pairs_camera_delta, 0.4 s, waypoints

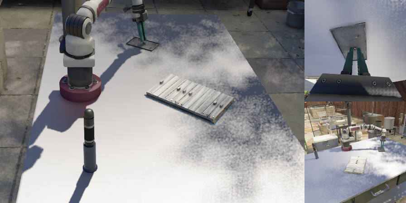R -46 -323 2082, 15 91 38, 66 -38 65, 11. Camera 925, 7 -83 -56

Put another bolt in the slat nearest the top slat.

position x=-1 y=+9 z=+6 rotation rx=-0.2 ry=-0.6 rz=-0.8
